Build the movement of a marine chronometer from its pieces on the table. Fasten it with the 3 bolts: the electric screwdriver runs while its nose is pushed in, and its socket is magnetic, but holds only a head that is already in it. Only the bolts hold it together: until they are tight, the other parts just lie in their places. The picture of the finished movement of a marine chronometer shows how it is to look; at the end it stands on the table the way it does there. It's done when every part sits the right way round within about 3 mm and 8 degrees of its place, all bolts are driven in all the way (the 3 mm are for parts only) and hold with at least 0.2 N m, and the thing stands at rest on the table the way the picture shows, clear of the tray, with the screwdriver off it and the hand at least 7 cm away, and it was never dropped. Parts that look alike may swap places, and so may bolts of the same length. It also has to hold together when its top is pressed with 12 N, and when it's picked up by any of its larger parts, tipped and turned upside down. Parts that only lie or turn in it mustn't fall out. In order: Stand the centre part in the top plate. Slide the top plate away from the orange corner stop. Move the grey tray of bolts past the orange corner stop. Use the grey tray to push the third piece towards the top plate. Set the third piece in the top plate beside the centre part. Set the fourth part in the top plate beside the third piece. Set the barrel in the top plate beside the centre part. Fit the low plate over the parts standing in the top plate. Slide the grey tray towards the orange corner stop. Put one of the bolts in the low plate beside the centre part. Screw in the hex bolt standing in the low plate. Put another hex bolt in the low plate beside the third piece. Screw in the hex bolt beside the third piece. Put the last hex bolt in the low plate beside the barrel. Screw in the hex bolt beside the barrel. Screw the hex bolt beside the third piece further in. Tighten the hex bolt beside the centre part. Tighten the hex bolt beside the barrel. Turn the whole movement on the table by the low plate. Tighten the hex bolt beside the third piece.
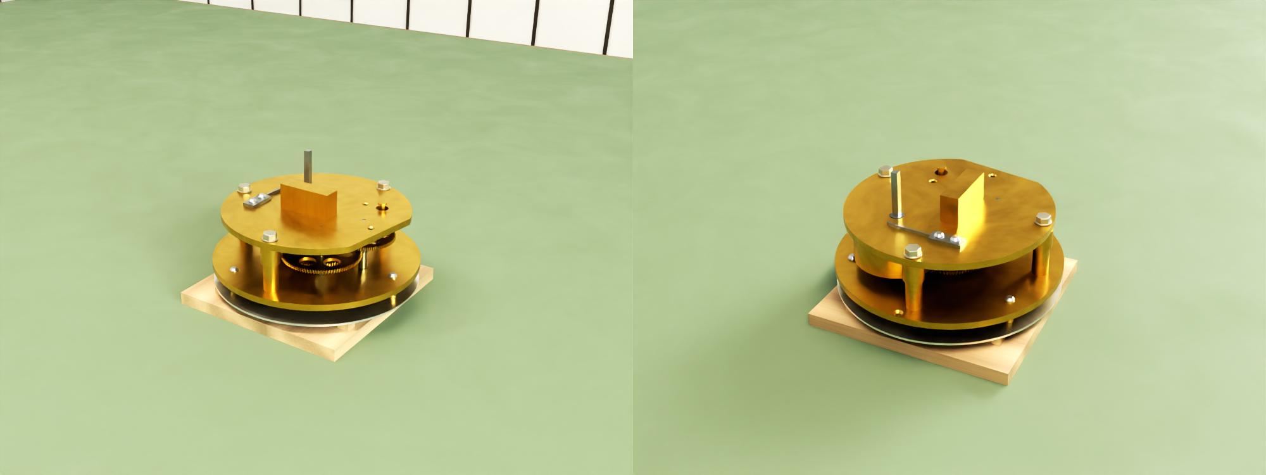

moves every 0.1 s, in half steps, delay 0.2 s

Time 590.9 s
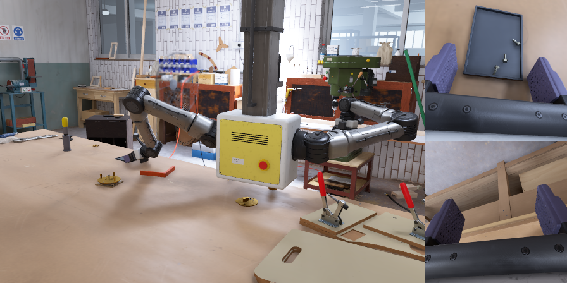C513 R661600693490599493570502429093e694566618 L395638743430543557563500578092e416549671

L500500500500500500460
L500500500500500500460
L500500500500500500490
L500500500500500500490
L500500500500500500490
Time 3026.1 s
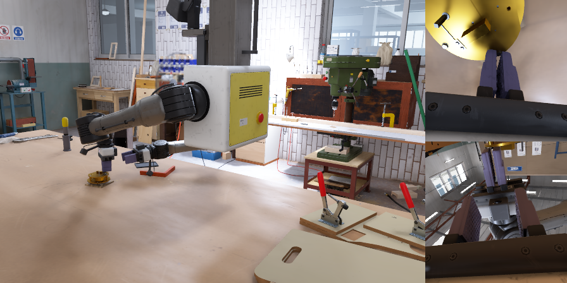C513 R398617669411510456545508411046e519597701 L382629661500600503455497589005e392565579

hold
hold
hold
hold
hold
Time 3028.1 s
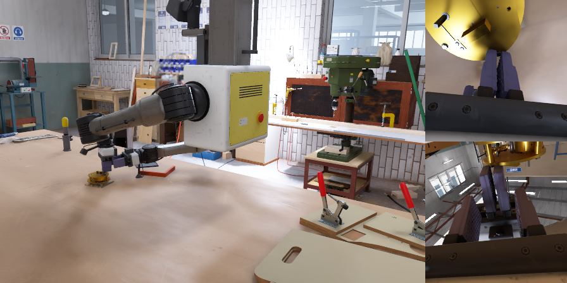C513 R385621663411510455546508411046e507598694 L382629661500600503455497589005e392565579

R485500492
R485500492
R485498492
R485498492
hold
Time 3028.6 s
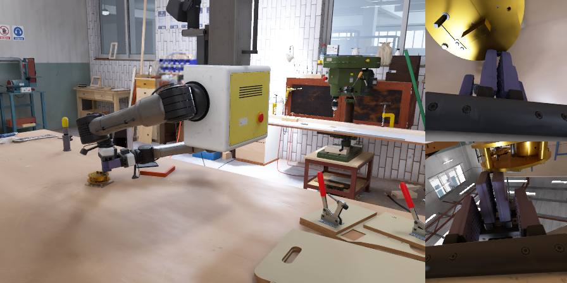C513 R381621660411510455546508411046e502598691 L382629661500600503455497589005e392565579

hold
hold
hold
hold
hold
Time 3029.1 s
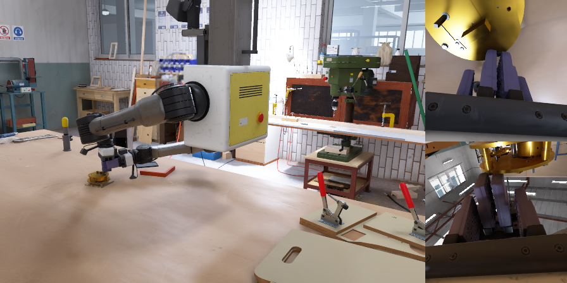C513 R380621660411510455546508411046e500598690 L382629661499600503455497589005e392565579

hold
hold
hold
hold
hold
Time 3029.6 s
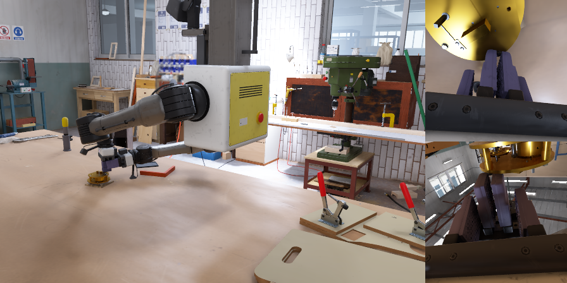C513 R380621660411510455546508411046e500598690 L382629661499600503455497589005e392565579

hold
hold
hold
hold
hold
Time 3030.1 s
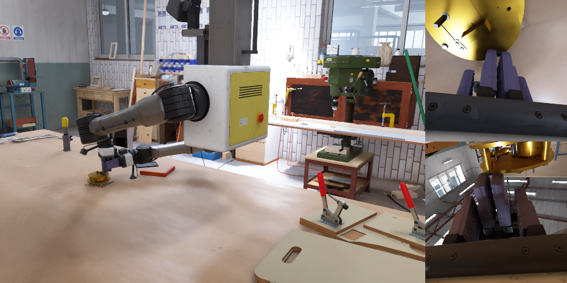C513 R380621660411510455546508411046e500598690 L382629661499600503455497589005e392565579

hold
hold
hold
hold
hold
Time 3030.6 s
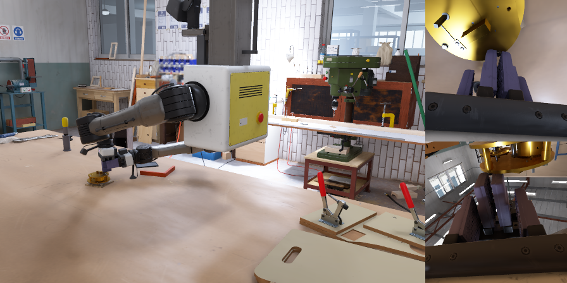C513 R380621660411510455546508411046e500598690 L382629661499600503455497589005e392565579

hold
hold
hold
hold
hold
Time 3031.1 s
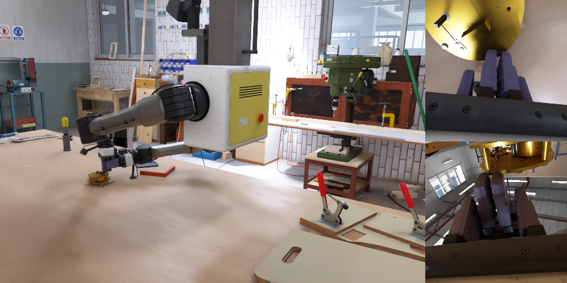C513 R380621660411510455546508411046e500598690 L382629661499600503455497589005e392565579

hold
L499522499
L499524499
L499526499
L499528499
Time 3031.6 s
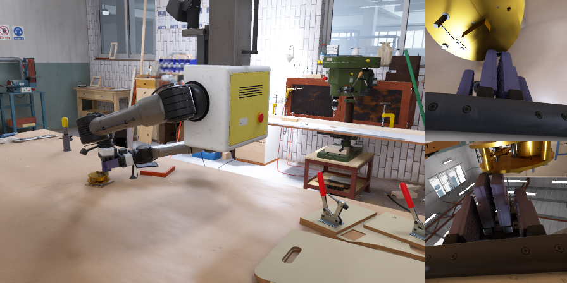C513 R380621660411510455546508411046e500598690 L382629661499600503455497589005e393565579

L499530499
L500532497
hold
hold
hold
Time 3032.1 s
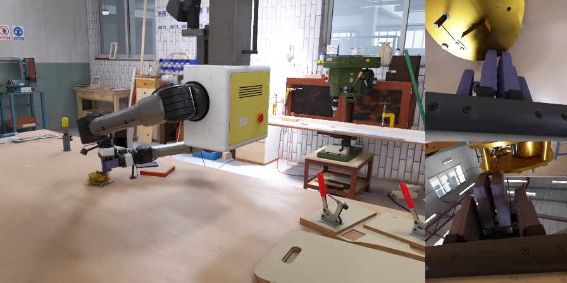C513 R379621660411510455546508411046e500598690 L382629661499600503455497589005e393565579

hold
hold
hold
hold
hold
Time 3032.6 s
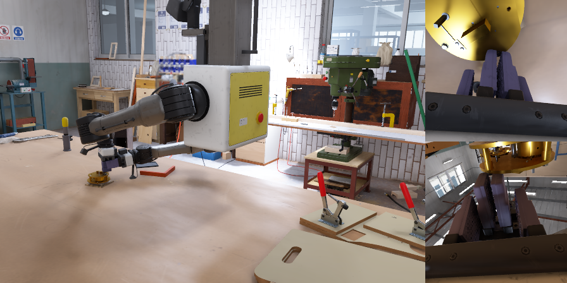C513 R379621660411510455546508411046e500598690 L382629661499600503455497589005e393565579

hold
hold
hold
hold
hold
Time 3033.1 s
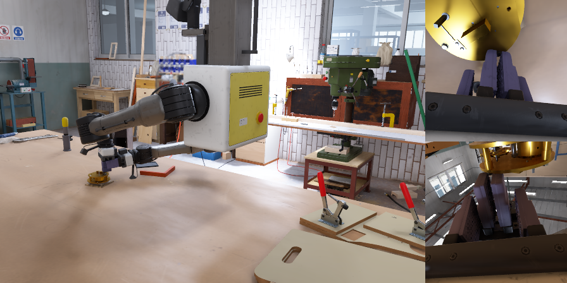C513 R379621660411510455546508411046e500598690 L382629661499600503455497589005e393565579

hold
hold
hold
hold
hold
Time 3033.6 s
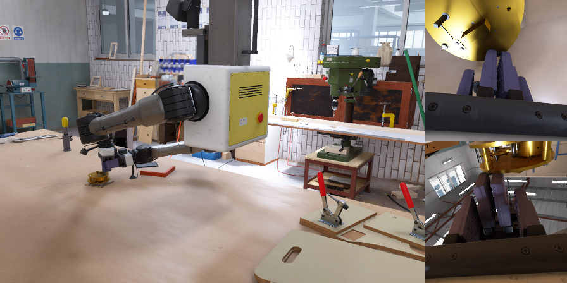C513 R379621660411510455546508411046e500598690 L382629661499600503455497589005e393565579

hold
hold
hold
hold
hold
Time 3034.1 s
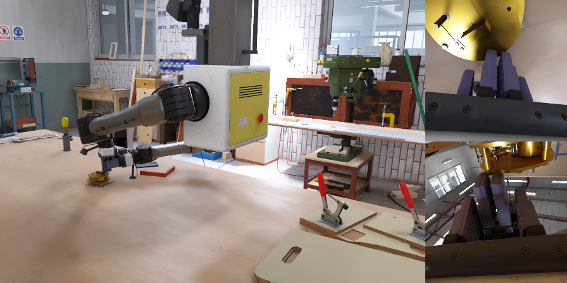C513 R379621660411510455546508411046e500598690 L382629661499600503455497589005e393565579

hold
hold
R503502500499500499460
R503502500499500499460
R501500501500500500460
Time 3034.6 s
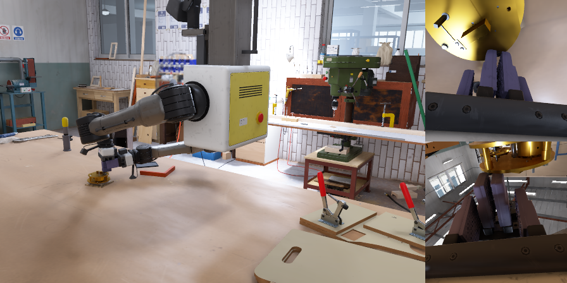C513 R379621660411510455546508411046e500598690 L382629661499600503455497589005e393565579

hold
R501500499 L500532497
R501502499501500499462
hold
L500532497500500500500
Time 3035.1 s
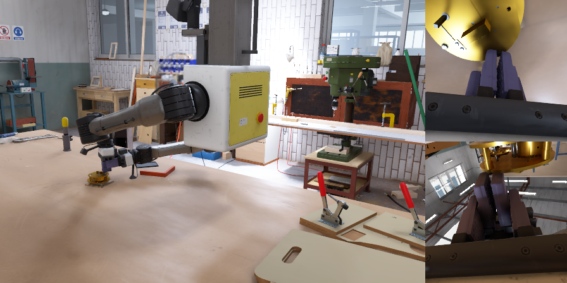C513 R379621660411510455546508411032e500598690 L382629661499600503455497589005e393565579

hold
hold
hold
hold
hold
